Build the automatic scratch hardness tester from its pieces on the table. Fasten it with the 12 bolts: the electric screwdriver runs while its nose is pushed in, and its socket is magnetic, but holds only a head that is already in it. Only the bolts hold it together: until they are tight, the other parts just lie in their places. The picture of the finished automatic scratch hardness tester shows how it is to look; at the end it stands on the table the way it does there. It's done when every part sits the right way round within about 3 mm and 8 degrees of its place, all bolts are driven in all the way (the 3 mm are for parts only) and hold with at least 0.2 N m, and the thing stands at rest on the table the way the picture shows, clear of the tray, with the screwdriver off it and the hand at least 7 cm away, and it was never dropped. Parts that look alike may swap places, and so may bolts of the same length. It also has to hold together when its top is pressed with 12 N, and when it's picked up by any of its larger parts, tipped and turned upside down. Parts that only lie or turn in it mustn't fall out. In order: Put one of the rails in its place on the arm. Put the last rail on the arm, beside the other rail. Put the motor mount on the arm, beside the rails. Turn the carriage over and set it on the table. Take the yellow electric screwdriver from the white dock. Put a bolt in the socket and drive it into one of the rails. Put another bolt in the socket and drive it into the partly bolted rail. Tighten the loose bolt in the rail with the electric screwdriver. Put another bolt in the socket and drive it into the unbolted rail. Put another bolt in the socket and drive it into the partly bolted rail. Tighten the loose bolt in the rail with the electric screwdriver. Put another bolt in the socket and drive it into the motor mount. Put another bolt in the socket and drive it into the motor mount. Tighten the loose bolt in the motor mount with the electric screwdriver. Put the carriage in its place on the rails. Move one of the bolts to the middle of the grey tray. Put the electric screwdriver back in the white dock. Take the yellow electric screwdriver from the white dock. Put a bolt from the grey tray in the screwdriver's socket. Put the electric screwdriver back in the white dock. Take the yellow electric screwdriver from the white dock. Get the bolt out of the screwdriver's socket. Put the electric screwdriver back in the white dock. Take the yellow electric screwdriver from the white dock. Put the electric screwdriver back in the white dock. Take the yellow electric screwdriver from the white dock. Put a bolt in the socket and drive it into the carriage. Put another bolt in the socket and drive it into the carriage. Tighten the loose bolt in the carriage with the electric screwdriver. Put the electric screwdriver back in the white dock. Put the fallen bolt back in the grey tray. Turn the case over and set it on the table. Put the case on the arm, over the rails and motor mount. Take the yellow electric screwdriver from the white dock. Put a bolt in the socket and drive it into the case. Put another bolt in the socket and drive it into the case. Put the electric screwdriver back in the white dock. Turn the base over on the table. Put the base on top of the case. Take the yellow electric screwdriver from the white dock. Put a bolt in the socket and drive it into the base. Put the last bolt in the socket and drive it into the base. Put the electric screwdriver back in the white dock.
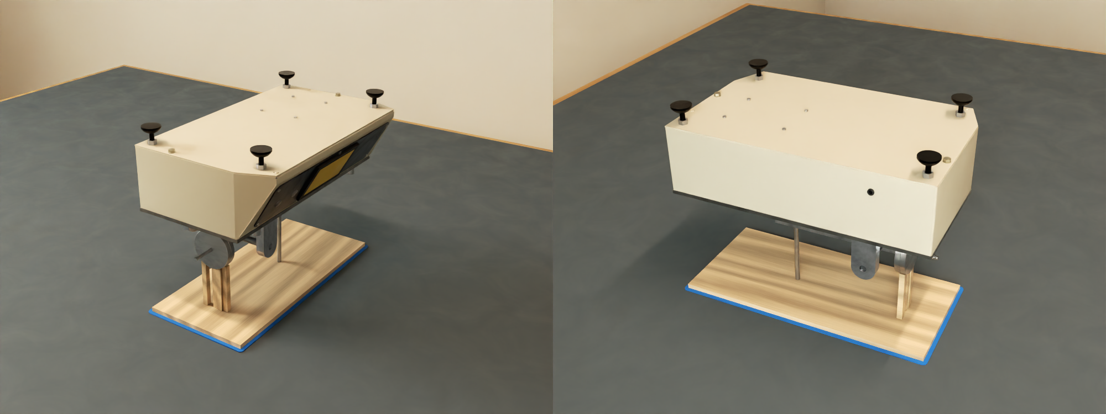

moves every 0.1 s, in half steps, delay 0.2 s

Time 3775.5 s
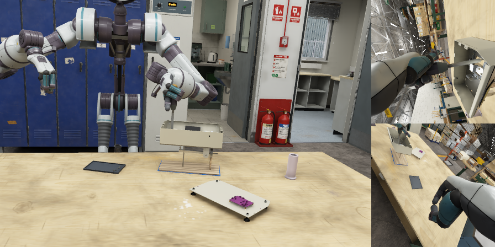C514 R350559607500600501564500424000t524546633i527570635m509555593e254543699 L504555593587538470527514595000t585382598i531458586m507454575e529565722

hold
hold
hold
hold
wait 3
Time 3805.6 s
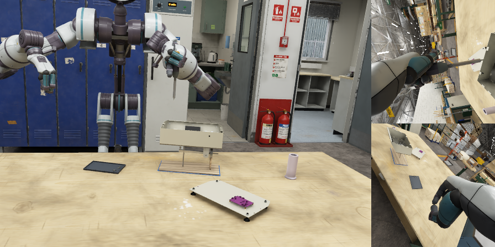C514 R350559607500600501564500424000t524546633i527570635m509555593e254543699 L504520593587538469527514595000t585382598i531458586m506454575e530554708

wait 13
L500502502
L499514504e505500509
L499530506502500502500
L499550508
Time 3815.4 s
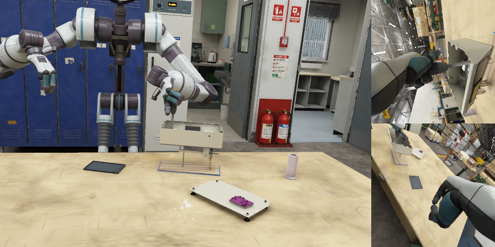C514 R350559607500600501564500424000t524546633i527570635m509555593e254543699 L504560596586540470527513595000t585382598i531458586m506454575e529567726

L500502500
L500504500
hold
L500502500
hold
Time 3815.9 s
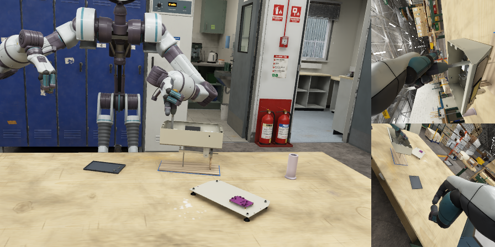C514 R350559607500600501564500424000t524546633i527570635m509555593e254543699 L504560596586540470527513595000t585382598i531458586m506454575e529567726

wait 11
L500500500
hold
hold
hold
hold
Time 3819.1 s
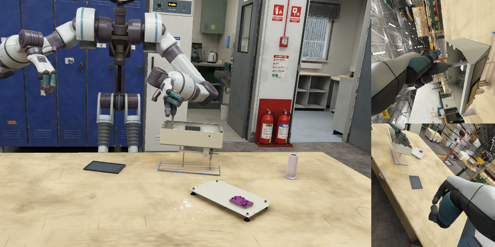C514 R350559607500600501564500424000t524546633i527570635m509555593e254543699 L504561596586540470527513595000t585382598i531458586m507454575e530566727

L502498502
L497500504
hold
L500500500
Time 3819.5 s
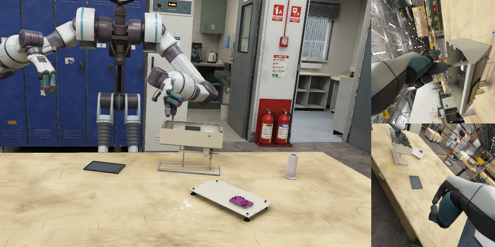C514 R350559607500600501564500424000t524546633i527570635m509555593e254543699 L504561596586540470527513595000t585382598i531458586m507454575e530566727

L500498498
L500500498
hold
hold
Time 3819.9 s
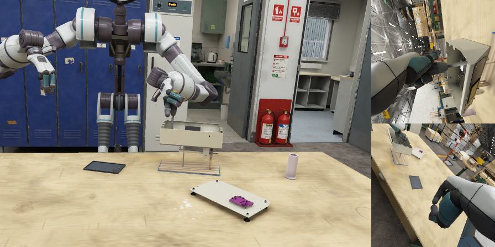C514 R350559607500600501564500424000t524546633i527570635m509555593e254543699 L504561596586540470527513595000t585382598i531458586m507454575e530567727

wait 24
L500500502
hold
hold
L498498502
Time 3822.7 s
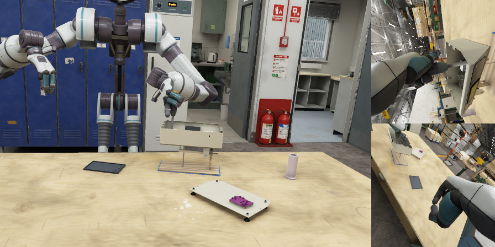C514 R350559607500600501564500424000t524546633i527570635m509555593e254543699 L504562596586540470527513595000t585382598i531458586m507454575e530567727

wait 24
L500500500
L500502500
L500504500
L500504500
hold
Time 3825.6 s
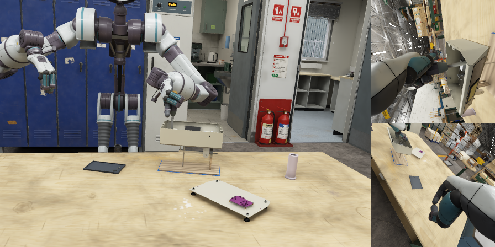C514 R350559607500600501564500424000t524546633i527570635m509555593e254543699 L504562596586540470527513595000t585382598i531458586m507454575e529567727

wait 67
L500502500
hold
L500504500500500500500
L500508500500500498500
L498512500
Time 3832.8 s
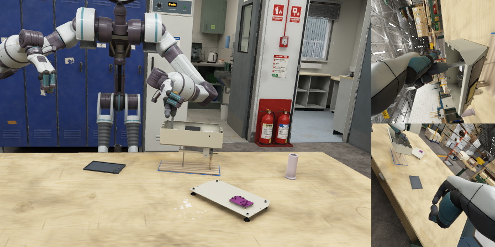C514 R350559607500600501564500424000t524546633i527570635m509555593e254543699 L504562596586540470527513595000t585382598i531458586m507454575e529567727

L498510500500500498500
hold
L501506496
L503506496
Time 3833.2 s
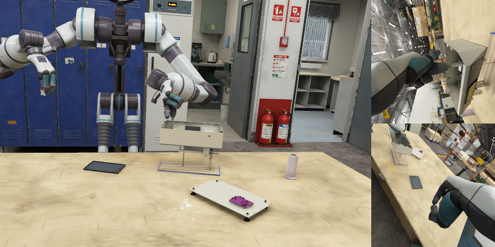C514 R350559608500600501564500424000t524546633i527570635m509555593e254543699 L504563596587540470527513595000t585382598i531458586m507454575e529567727

L502506500
L499506504
L498504500
Lm500496495
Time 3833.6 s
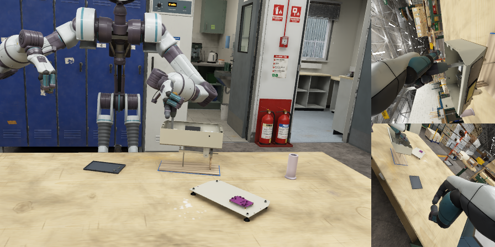C514 R350559607500600501564500424000t524546633i527570635m509555593e254543699 L504563596586540470527513595000t585382598i531458586m507454575e529567727

L502506498
L502506502
L500506500
hold
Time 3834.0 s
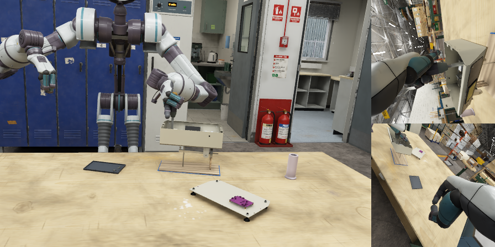C514 R350559607500600501564500424000t524546633i527570635m509555593e254543699 L504563596586540470527513595000t585382598i531458585m506454575e529567727

L500506498
L502506498
L502506500
L500506500
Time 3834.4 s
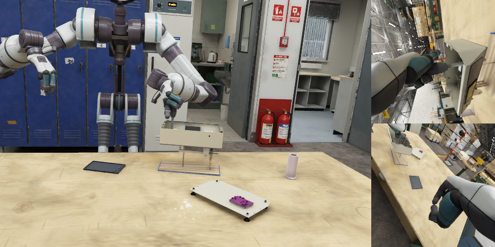C514 R350559607500600501564500424000t524546633i527570635m509555593e254543699 L504563596586540470527513595000t585382598i531458585m506454575e529567727

hold
hold
hold
hold
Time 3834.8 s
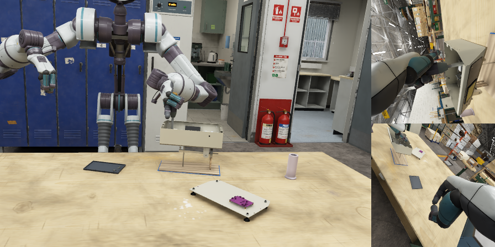C514 R350559607500600501564500424000t524546633i527570635m509555593e254543699 L504564596586540470527513595000t585382598i531458585m506454575e529568727

hold
L500506500
hold
hold
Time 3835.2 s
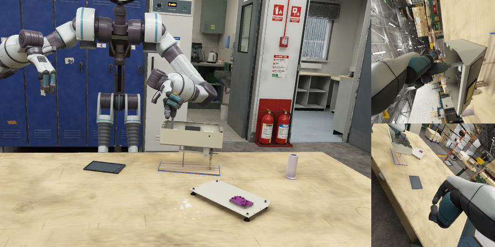C514 R350559607500600501564500424000t524546633i527570635m509555593e254543699 L504564596586540470527513595000t585382598i531458585m506454575e529568727

hold
hold
hold
hold
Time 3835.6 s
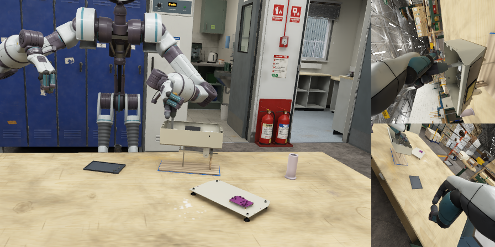C514 R350559607500600501564500424000t524546633i527570635m509555593e254543699 L504564596586540470527513595000t585382598i531458586m506454575e529568728

hold
hold
hold
hold
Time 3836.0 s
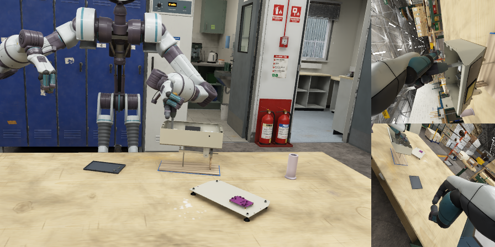C514 R350559607500600501564500424000t524546633i527570635m509555593e254543699 L504564596586540470527513595000t585382598i531458585m506454575e529568728

hold
hold
hold
hold
